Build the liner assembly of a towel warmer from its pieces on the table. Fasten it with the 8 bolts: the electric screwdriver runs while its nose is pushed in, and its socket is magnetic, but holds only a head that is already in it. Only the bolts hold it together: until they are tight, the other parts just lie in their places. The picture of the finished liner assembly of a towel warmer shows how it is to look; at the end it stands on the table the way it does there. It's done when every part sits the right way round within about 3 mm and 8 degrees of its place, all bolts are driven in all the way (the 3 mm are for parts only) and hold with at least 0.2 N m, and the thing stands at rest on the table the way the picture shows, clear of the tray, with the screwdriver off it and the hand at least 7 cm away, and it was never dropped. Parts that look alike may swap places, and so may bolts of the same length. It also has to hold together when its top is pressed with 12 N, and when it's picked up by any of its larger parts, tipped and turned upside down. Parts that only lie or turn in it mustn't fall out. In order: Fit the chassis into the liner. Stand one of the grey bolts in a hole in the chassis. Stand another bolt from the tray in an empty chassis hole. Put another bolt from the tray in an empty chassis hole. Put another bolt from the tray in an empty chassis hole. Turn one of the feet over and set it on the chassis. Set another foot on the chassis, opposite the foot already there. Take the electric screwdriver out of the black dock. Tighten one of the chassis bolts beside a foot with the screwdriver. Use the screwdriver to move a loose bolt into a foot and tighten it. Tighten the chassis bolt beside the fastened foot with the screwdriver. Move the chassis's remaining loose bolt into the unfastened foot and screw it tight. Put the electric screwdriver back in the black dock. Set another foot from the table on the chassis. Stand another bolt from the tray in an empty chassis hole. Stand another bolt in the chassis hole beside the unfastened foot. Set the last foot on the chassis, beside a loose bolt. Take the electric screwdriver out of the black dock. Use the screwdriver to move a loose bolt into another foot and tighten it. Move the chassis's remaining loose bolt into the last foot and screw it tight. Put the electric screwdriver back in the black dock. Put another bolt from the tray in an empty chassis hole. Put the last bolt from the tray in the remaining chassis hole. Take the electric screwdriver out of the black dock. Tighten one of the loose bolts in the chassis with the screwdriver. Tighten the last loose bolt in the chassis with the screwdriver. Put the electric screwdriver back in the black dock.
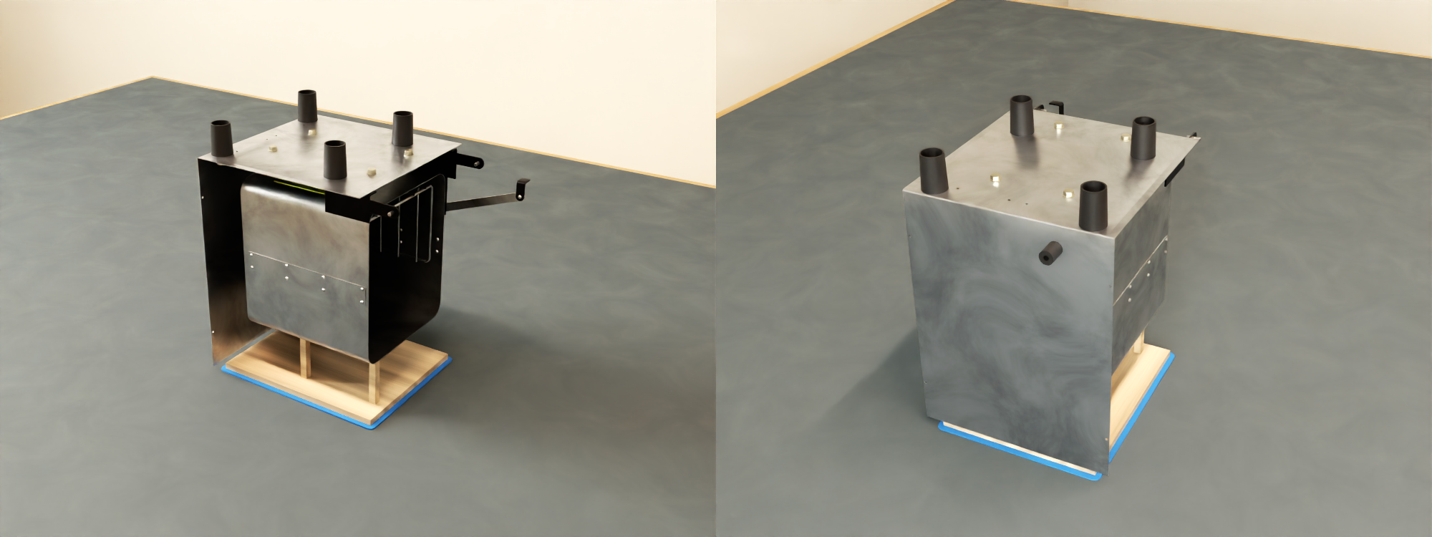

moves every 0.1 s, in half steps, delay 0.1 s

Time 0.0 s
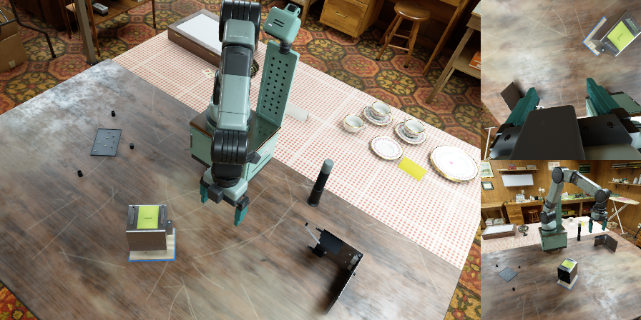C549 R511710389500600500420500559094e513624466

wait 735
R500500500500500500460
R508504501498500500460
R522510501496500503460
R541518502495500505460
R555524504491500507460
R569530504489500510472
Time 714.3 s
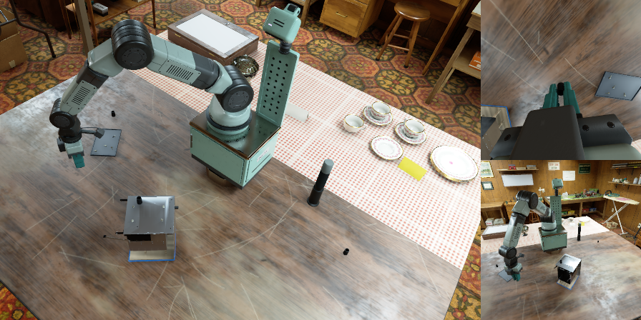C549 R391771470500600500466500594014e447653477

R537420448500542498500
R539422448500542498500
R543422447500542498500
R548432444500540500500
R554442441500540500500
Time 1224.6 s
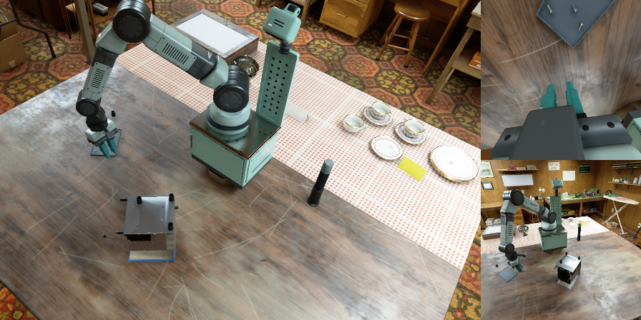C549 R409782493518598493559495580022e439655509

R446538557494476499500
R451536552494478499500
R462528540496482499500
R470520531498488498500
R479514519498492500500
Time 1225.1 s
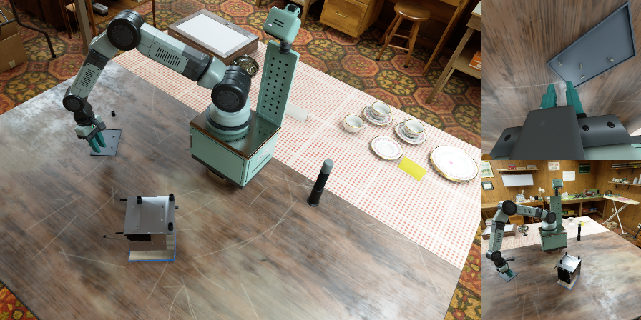C549 R395792508522597491541499591022e432671521

R489508510
R495502505
R498500502500500500500
hold
hold
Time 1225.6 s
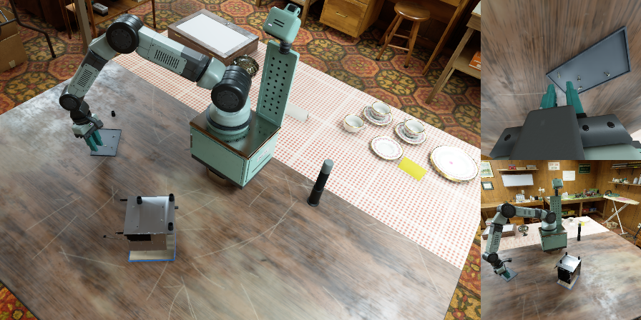C549 R392794511522597491537500593022e430674523

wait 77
R500502500500500500489
R500508500
R500514500
R500518500
R500520500
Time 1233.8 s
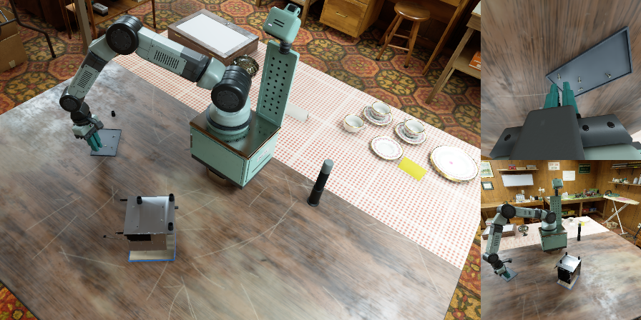C549 R392796511523597491537500593011e430676523

R500518500
R500512500
R500506500
hold
hold
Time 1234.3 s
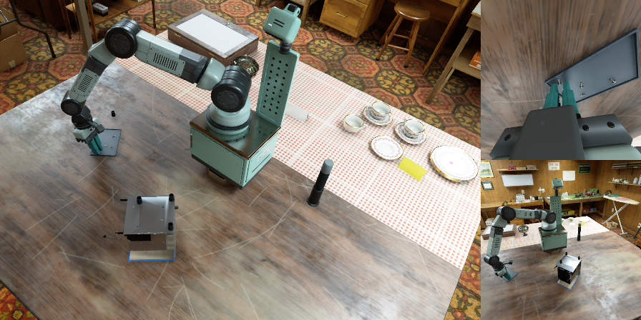C549 R392800511522597491537500593011e429679523

hold
hold
hold
hold
hold
hold
hold
hold
hold
hold
hold
hold
hold
hold
hold
hold
hold
hold
hold
R500500500500500500489
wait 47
R500488498
R500474498
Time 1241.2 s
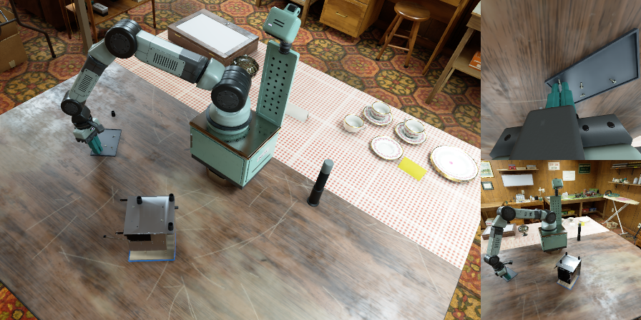C549 R392800511522597491537500593006e429679523

R501460492498500498500
R505454481493502497500
R512450460489502494500
R517452439484502488500
R523452422478504485500
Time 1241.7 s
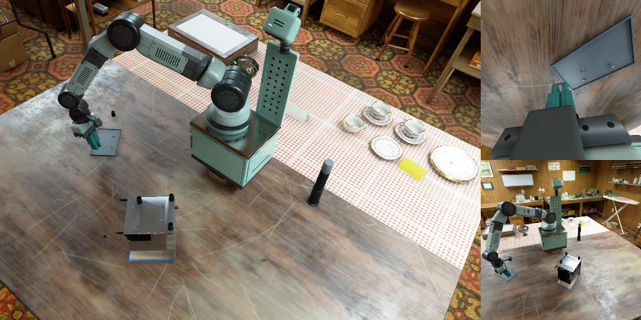C549 R393789506525596487538503592006e432671523

R527450413473504484500
R531450408475504482500e505494507
R532450406477504481500
R536450406477502479500
R538452405476500475500
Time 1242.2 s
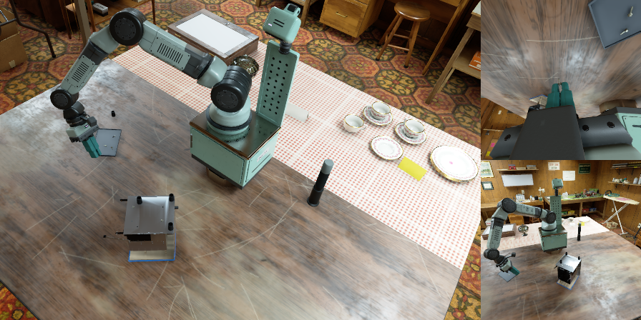C549 R401775482538586466543516589006e433668523

R541454407480500473500
R543456409482498472500
R545458410483496470500
R545460410485496468500
R547460408485494466500e483532470
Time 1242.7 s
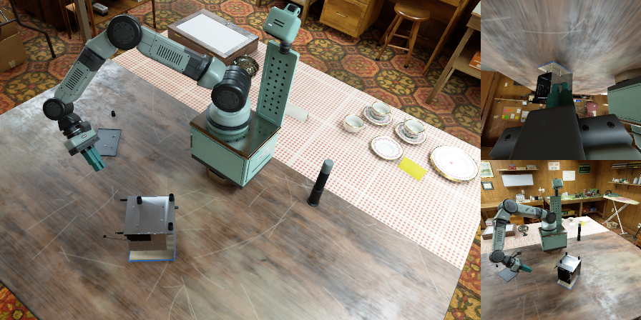C549 R413763457558566453547520586006e431670517

R547460410487494466500
R550464414489494465500
R553466411491492465500
R556468415493490465500
R558470416494488462500
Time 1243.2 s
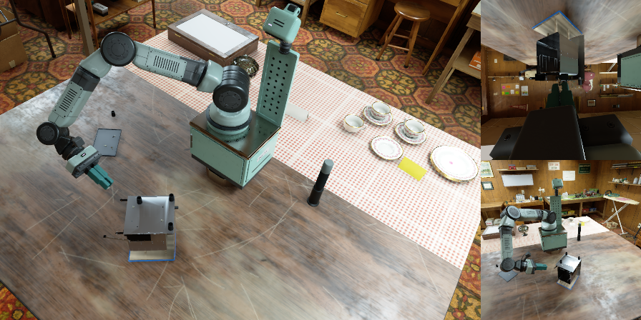C549 R427752433578539452547514587006e427679506

R557474421497486464500e491554441
R557478425499486464500
R552484431499488468500
R544490443500490472500
R529504461499492480500
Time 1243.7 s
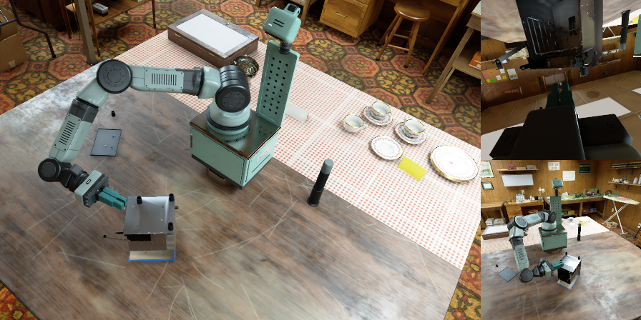C549 R443746412592509462538501593006e426693489

R519520477500496488500
R509522491
R502516498
hold
hold
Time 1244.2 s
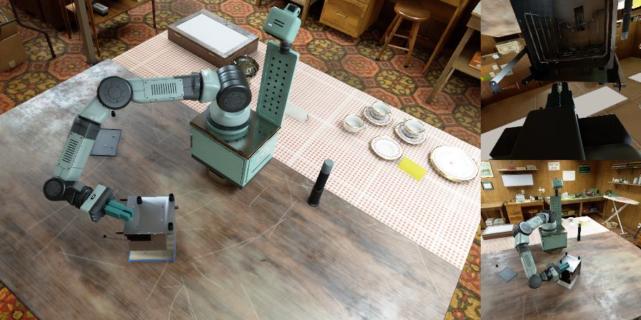C549 R447749406594500465534497594006e426701483

hold
hold
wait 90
R500504500
R500510500498500498500
R500512500
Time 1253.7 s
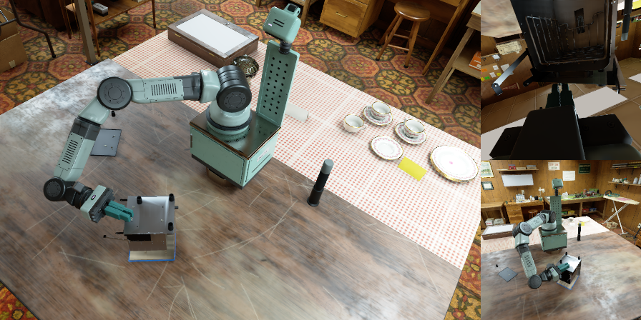C549 R447750406594500465535497594006e426701482

R500508500
hold
hold
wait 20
R500502500500500498500
hold
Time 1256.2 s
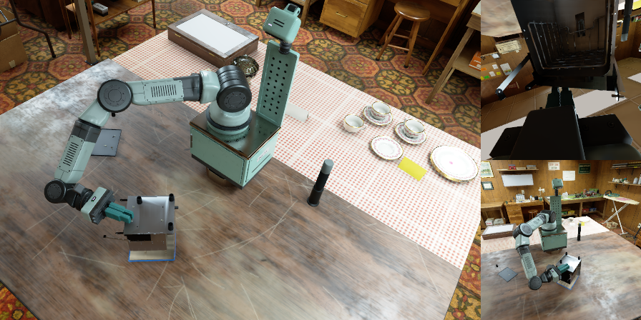C549 R447751406594499465535498594006e426703482

R500504500
R500504500
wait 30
R502502500
hold
R502502500500500502500
hold
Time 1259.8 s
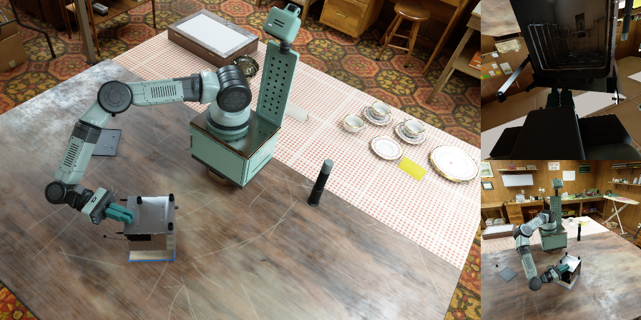C549 R447752406594498465535498594006e426704482

hold
hold
hold
hold
hold
hold
hold
hold
hold
hold
hold
hold
hold
hold
hold
hold
hold
hold
hold
hold
R502500500
R500500500
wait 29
R500500500500500502500
hold
hold
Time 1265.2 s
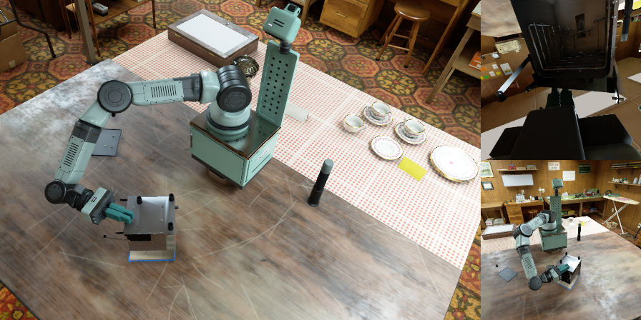C549 R447752406594499465535498594006e426703482

hold
hold
hold
hold
hold
hold
hold
hold
hold
hold
hold
hold
hold
hold
hold
hold
hold
hold
hold
hold
hold
hold
R500502500
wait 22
R500502500502500500500
R500502500502500498500
hold
hold
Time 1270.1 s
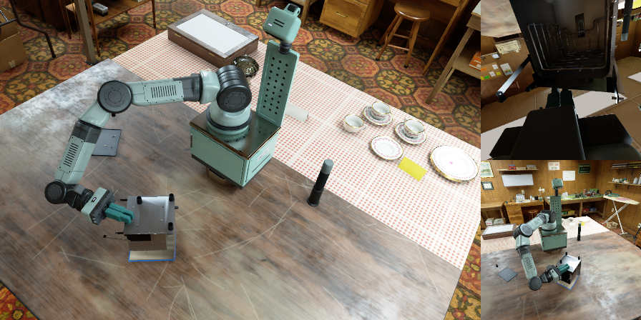C549 R447752406594498466534497594006e426704482

hold
hold
hold
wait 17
R498502500
hold
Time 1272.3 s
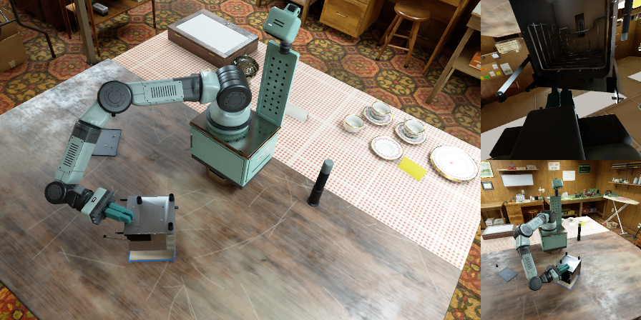C549 R447752406594498466534497594006e426704482

hold
R500500500
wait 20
R500500500500500500509
hold
R500500500500500500514
R500500500500500500504
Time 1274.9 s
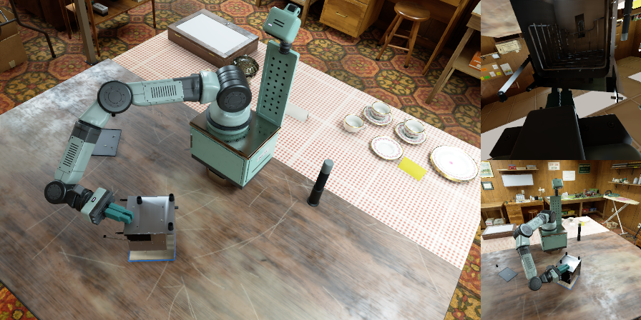C549 R447752406594498465534497594013e426704482

R500500500500500500496
hold
hold
hold
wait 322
R498492500
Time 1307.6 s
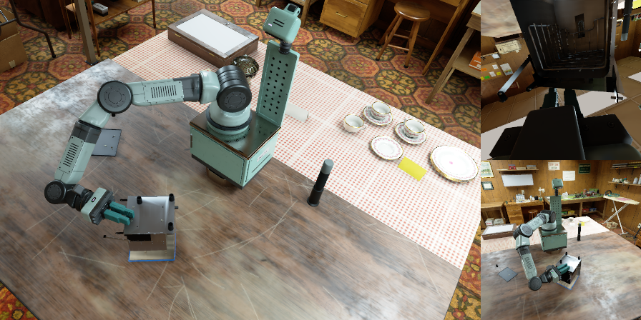C549 R447752406594498465534497594016e426704482

R492480503
R485468506
R477462510500500500506
R469466521501502504500
R467478535500504510500
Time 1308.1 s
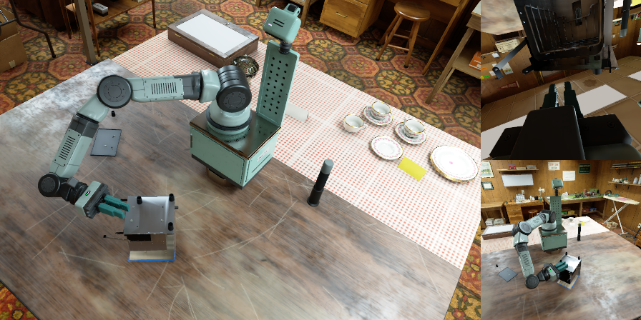C549 R443745408594499465535497594017e426700483

R465494550501508520500e495464549
R461512561500510528500
R458520571501512532500
R457522579501514534500
R456526585501512536500
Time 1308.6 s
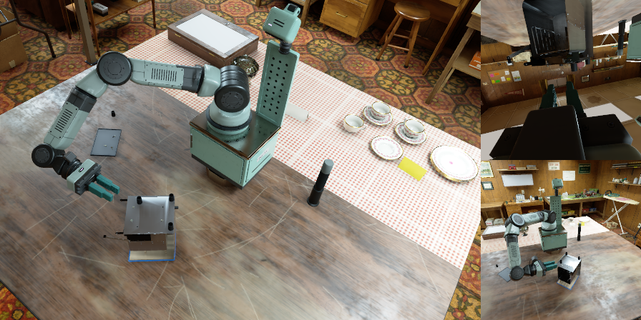C549 R432746424588520457543506590022e425689497

R455530588503512536500
R458532585505510534500
R458534585507508533500
R461536589509506535500e518464550
R464538586513506532500
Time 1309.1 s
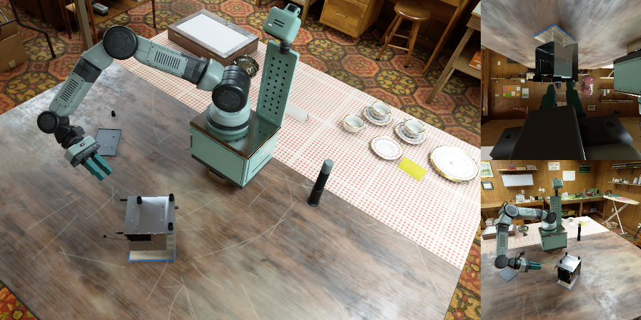C549 R420755447572549450548518586022e429676513

R467540588515506530500
R467544590515504530500
R467546592515502530500
R471544589516502528500
R473546591518502526500
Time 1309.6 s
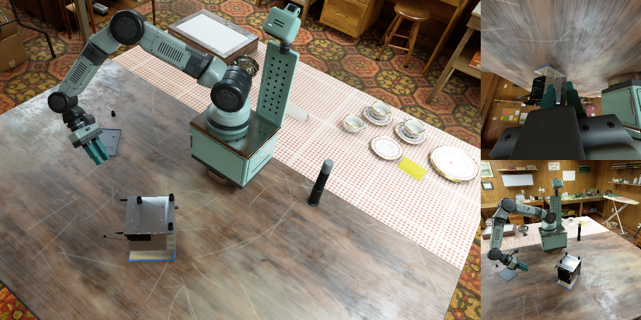C549 R411767472552573455545521587022e433669524

R475548589520500523500e510494523
R475552591522498523500
R477552588521498521500
R481552586523498519500
R485554587525496516500
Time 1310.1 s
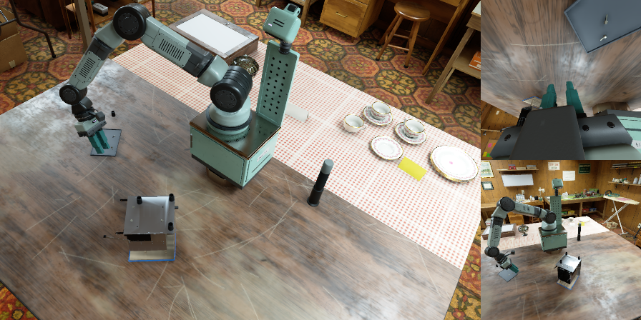C549 R403780496535589470541514590022e435667529

R488550579522496515500
R488542569520496511500
R491536558518496509500
R494528541513498508500
R498518527509500505500
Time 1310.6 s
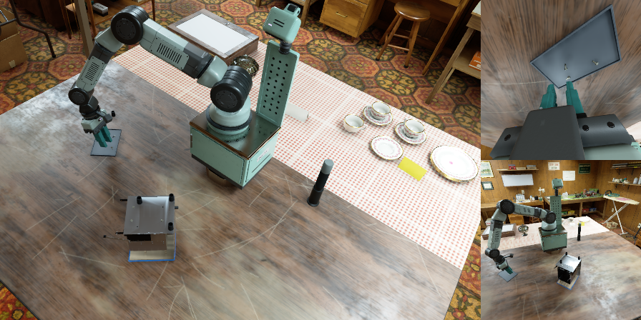C549 R400792515525596488537502593022e434670529

R498510516505500503500
hold
hold
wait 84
R500500500500500500489
R500506500
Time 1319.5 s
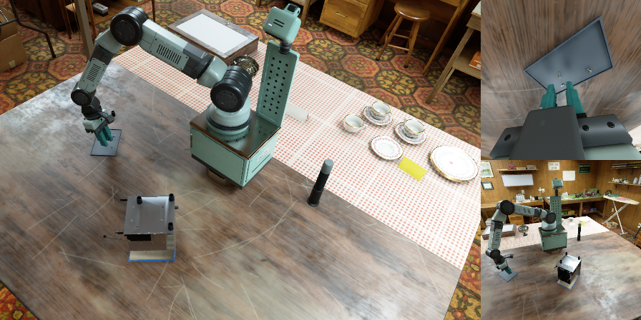C549 R400794518523597491537500593022e433670528

R500514500
R500520502
R500522502
R500520500500502500500
R498512500
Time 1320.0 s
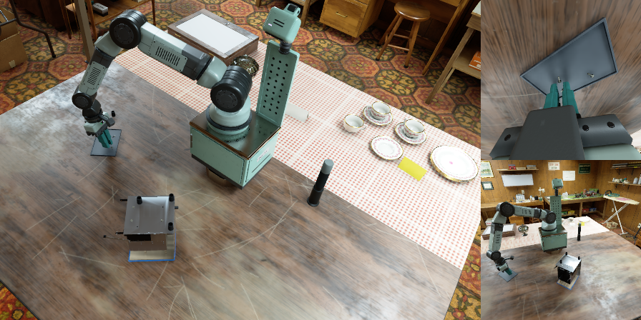C549 R400798518523597491537500593011e432673528

R500506500
hold
hold
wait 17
R500500500500500500489
hold
